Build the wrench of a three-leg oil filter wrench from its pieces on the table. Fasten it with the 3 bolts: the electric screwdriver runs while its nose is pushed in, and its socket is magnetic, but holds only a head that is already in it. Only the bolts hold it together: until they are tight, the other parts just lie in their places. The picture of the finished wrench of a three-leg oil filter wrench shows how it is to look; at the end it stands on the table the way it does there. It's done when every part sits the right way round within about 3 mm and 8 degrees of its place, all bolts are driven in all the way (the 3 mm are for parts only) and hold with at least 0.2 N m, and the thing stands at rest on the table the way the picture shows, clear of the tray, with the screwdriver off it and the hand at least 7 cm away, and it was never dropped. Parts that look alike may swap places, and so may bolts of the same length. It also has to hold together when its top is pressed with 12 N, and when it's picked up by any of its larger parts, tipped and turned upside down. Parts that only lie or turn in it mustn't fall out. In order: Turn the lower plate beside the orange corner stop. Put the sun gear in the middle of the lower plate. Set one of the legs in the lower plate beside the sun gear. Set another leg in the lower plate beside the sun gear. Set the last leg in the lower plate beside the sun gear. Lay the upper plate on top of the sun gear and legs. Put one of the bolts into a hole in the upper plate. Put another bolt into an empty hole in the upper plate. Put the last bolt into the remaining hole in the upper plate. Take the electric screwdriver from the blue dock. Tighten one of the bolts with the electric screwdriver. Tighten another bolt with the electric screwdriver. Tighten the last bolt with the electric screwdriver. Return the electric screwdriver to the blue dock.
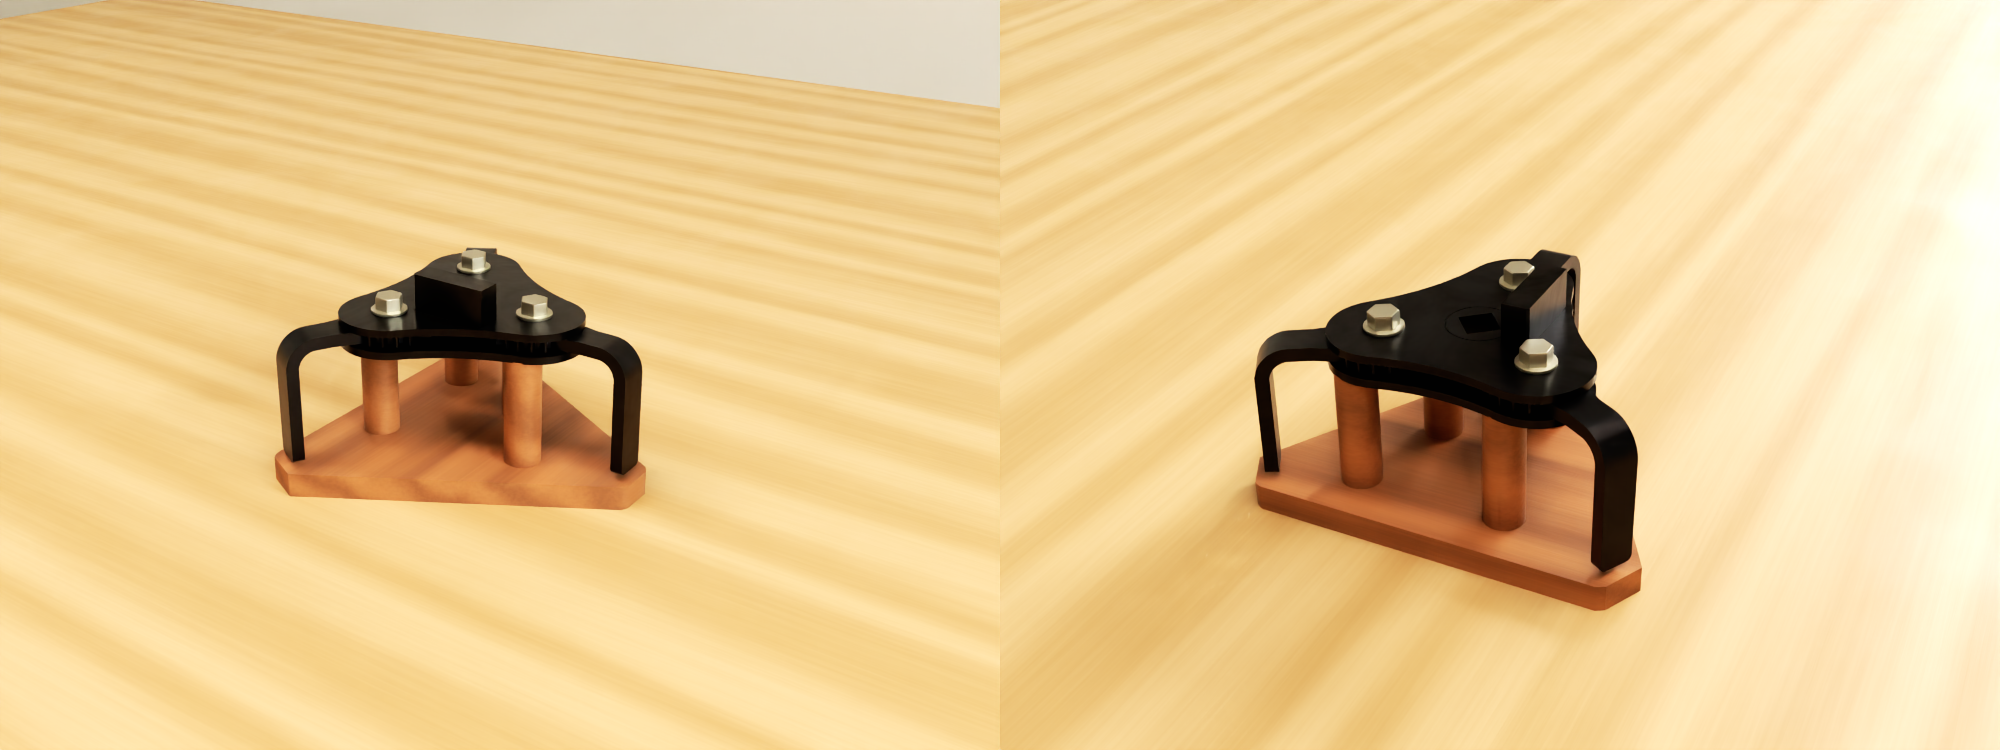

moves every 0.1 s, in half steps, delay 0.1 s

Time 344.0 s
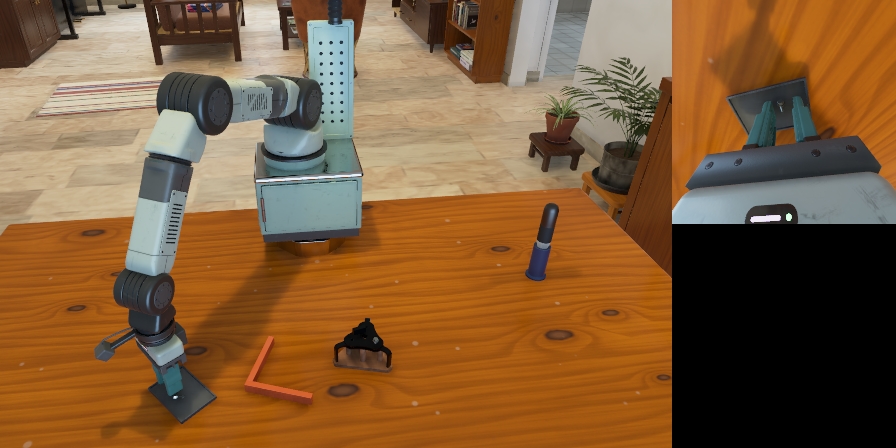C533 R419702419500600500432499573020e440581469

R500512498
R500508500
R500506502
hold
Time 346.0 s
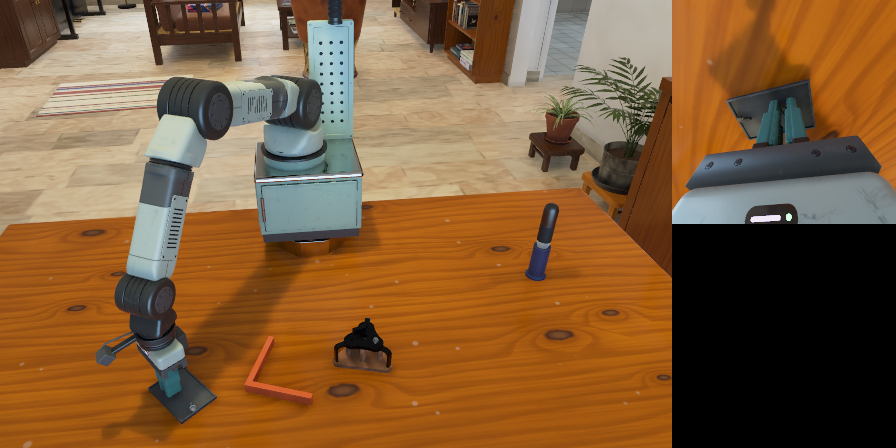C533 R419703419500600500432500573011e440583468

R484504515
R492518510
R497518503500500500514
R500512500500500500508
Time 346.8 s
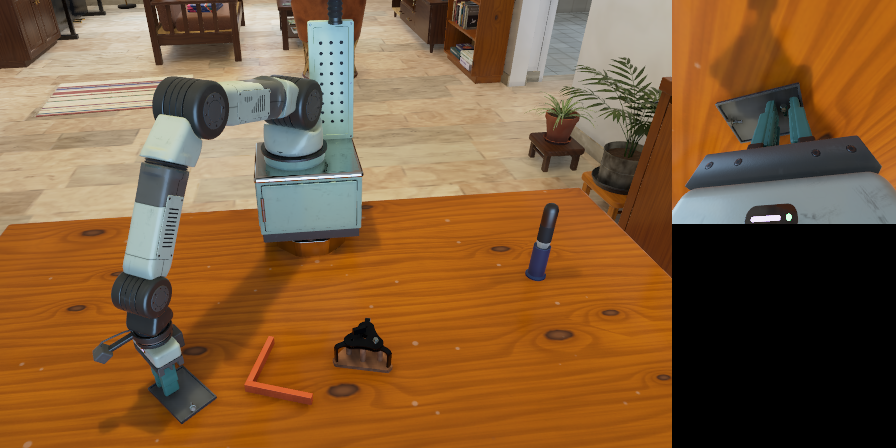C533 R417705421500600500432500573019e437583469

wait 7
R500496500500500500511
R500486500
R498476498
R491476494
R488482491
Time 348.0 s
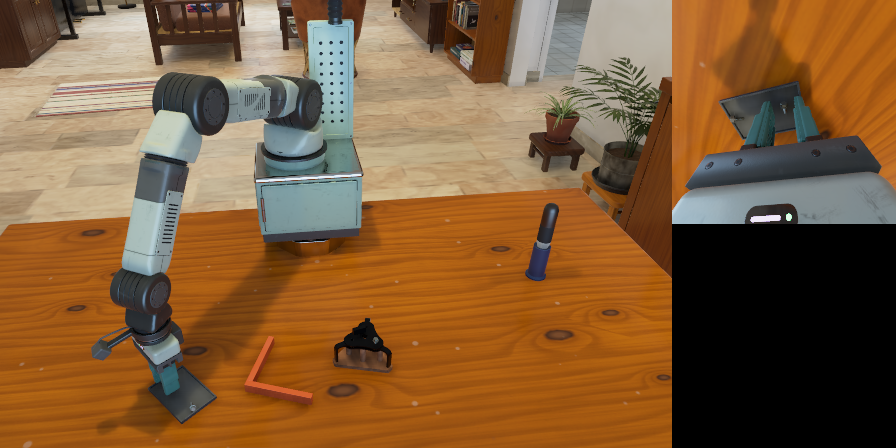C533 R417702421500600500432500573030e438581470

R490490492
hold
hold
hold
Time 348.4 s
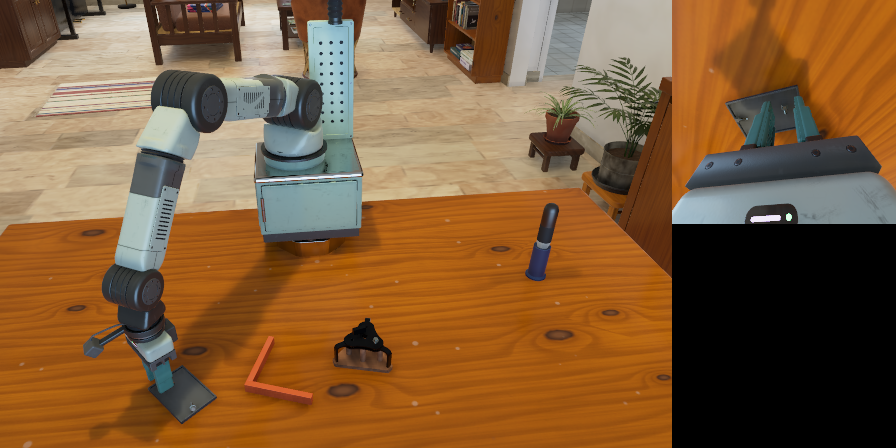C533 R415700420500600500432500573030e437581470

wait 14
R500506500500500500489
R500518498
R500526498
R500520500
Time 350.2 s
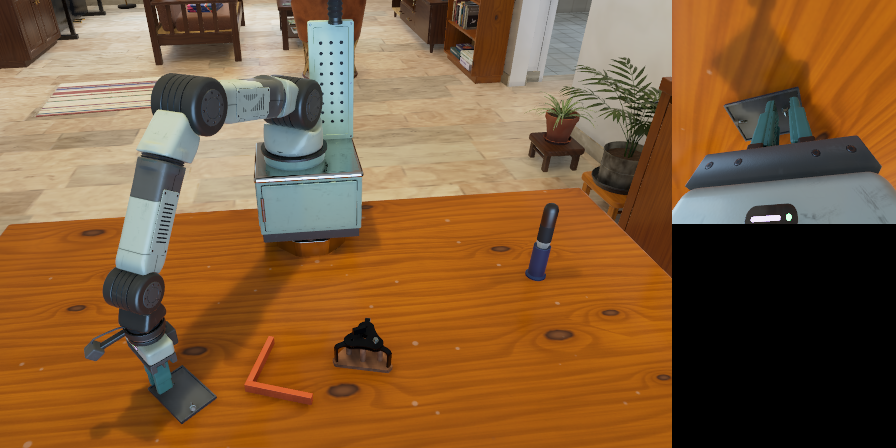C533 R415702419500600500432500573019e437582470

R500510502
R500506502
R500506502
R500504500
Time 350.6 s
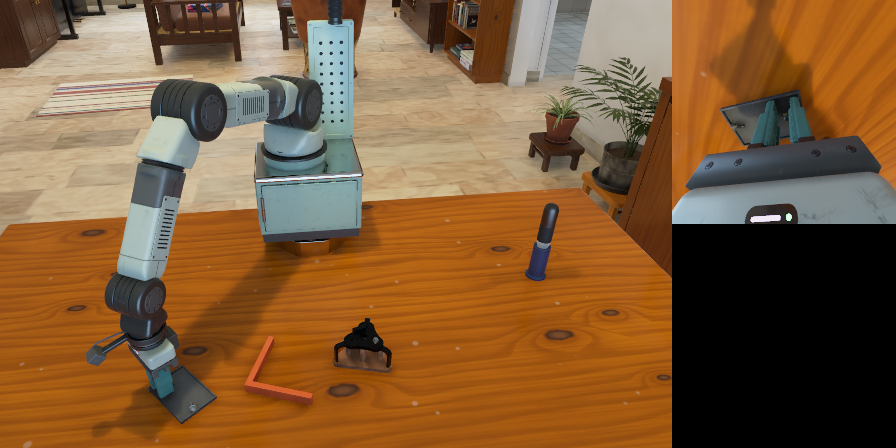C533 R415704420500600500432500573019e436584469

hold
hold
R500500500500500500481
hold
hold
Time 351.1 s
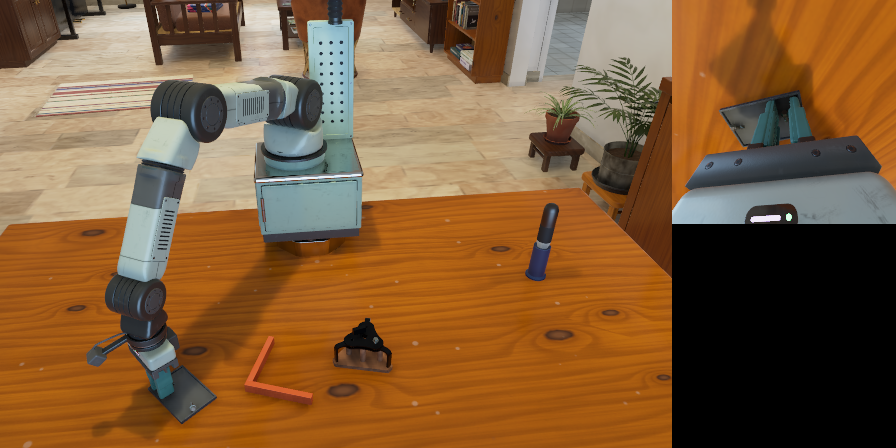C533 R415705420500600500432500573018e436585469

hold
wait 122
R502490500
R502472500
R511456505493500503500
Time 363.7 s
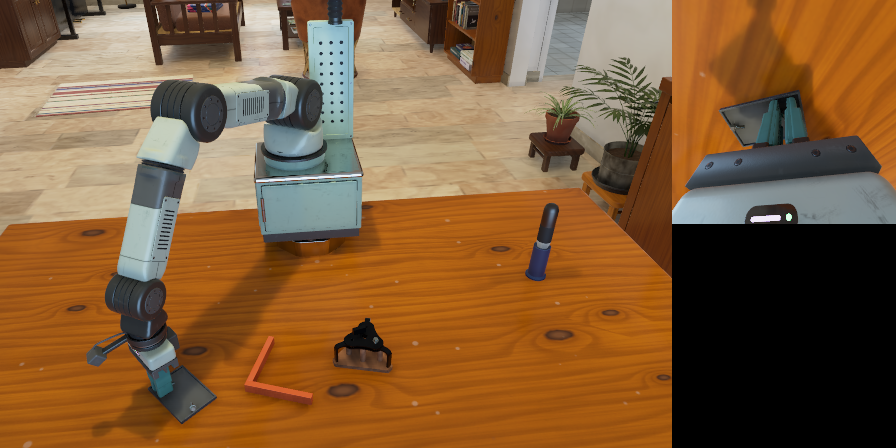C533 R415704420500600500432500573011e436584469

R528448512484500507500
R550450522471498512500
R571460532460498516500
R584466537453496518500
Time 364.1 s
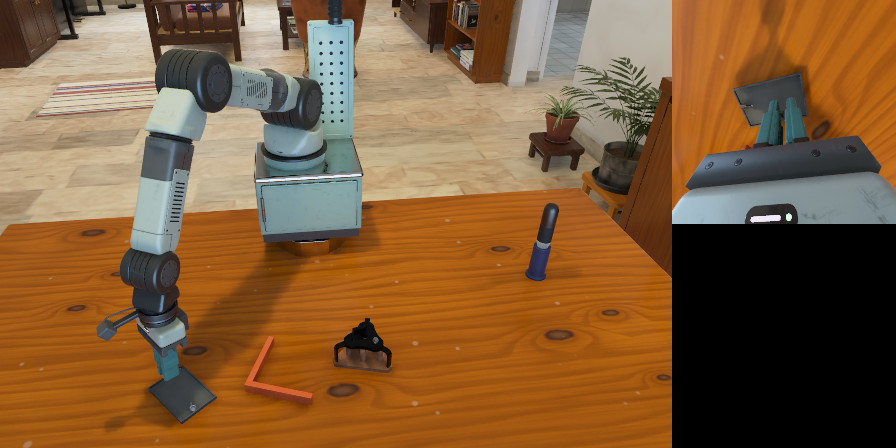C533 R421694422495599489431505573011e441570474

R586468536452496520500
R591468533452496520500
R592472529454496521500
R593474525456494521500
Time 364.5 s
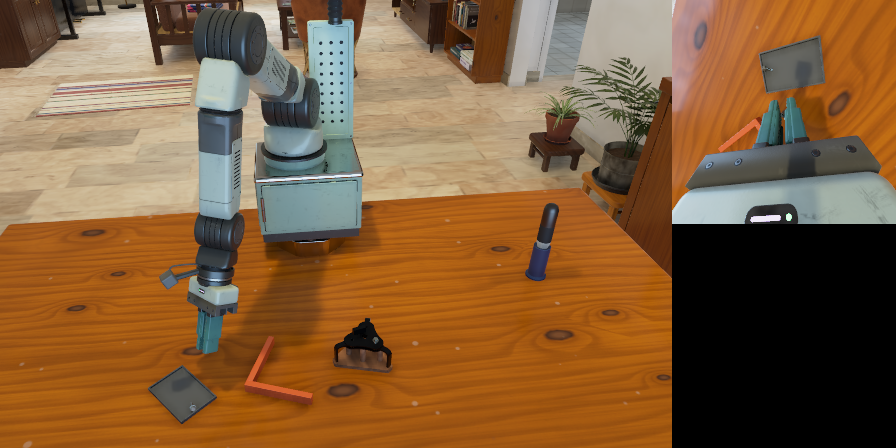C533 R439687429483588456428520566011e459557476

R597472524458492523500e615524481
R602474519460492524500
R606482513464492525500e624548487
R607486506470492524500
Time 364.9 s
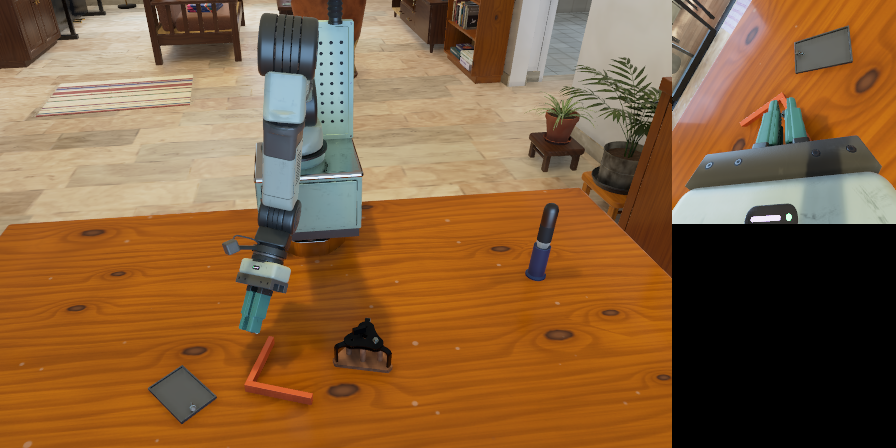C533 R459681434474567431421527555011e484561473

R607488499474492525500
R609488500476492523500e616542520
R604492511481494522500
R603496527487492522500e596534536
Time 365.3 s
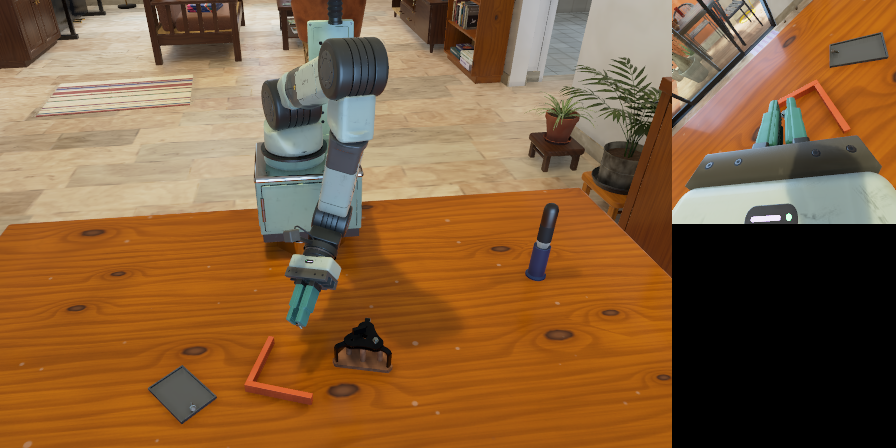C533 R482678435469547417414522545011e509570475

R596500546491492523500
R589500561493494521500e584530547
R584502574496494520500
R579502577498494520500
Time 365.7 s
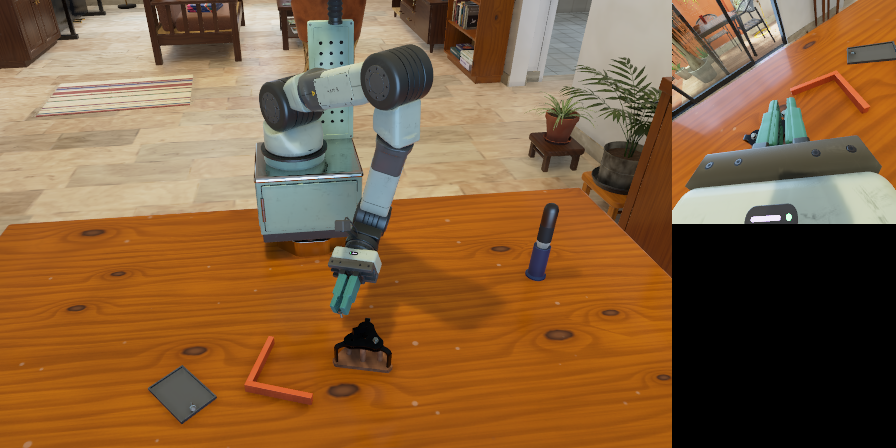C533 R502677444467535413409512539011e529576483

R573504578500494518500e563524555
R556510560501496515500
R533522526500498510500
R512522501
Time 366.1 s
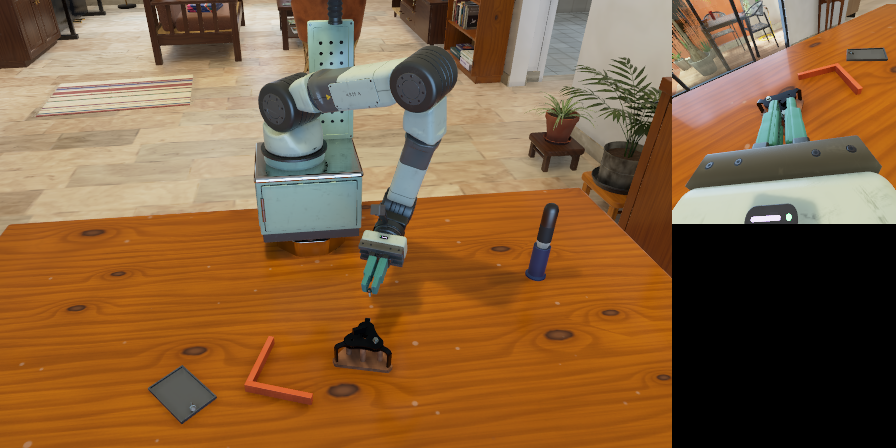C533 R516678460466530411407500536011e542581494

R501512494
hold
hold
hold
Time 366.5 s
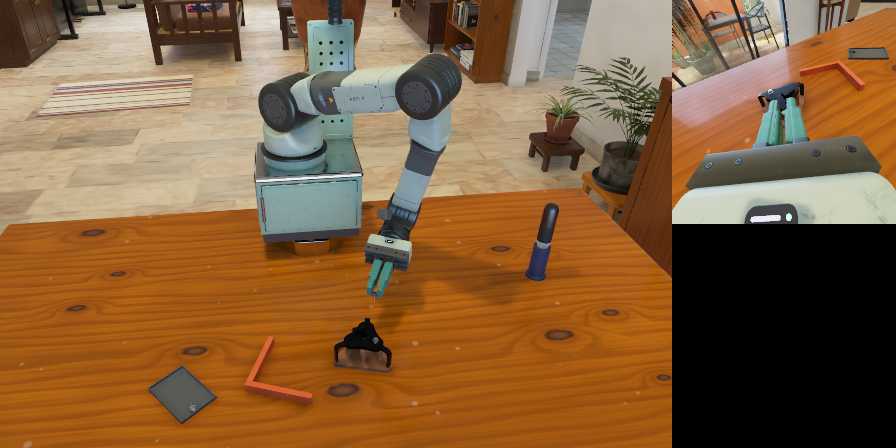C533 R518681460466529411406498535011e544584495

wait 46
R498502491502498500500
R493506478506498499500
R488510462511500496500
R483514449514500493500
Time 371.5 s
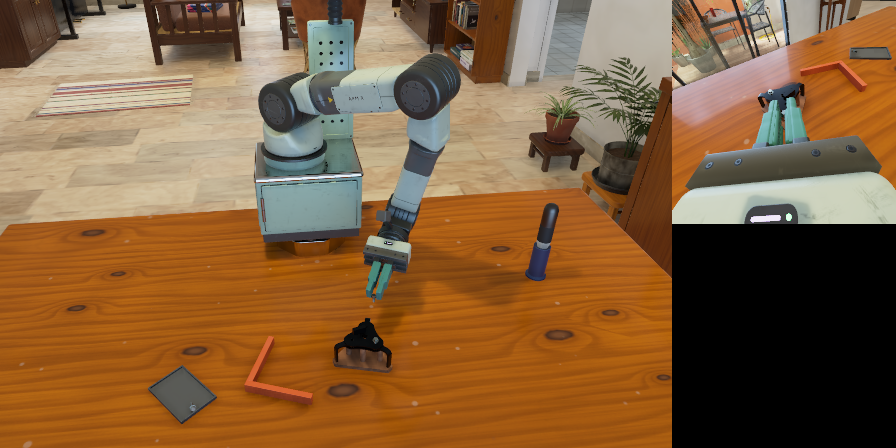C533 R517682457466531411406498535011e542584493

R481514447513500495500e455482461
R485514458511500496500
R492512474
R493510484
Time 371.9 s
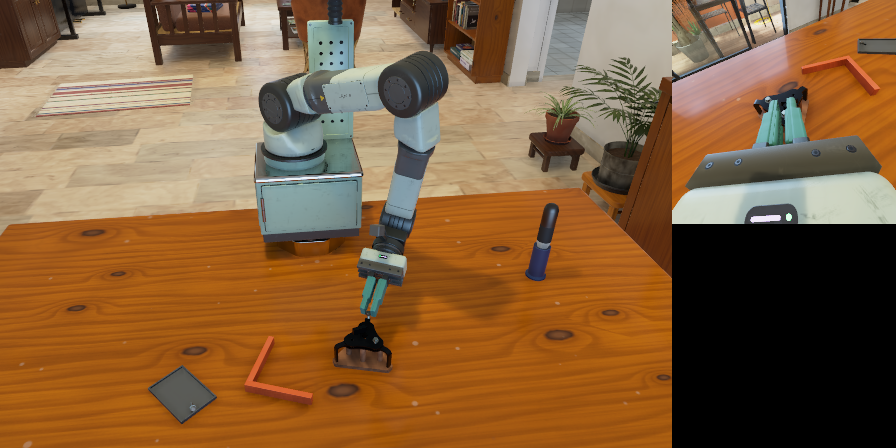C533 R514685447467540414406498535011e534580486

R497508493
R498504498
hold
hold
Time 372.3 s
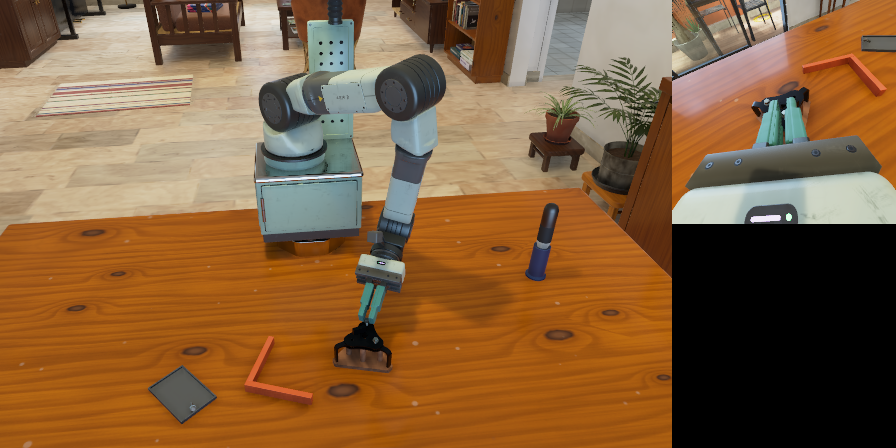C533 R513686445467541415406498535011e534581485

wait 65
R498504500
R498506500
R500506500
R500504498
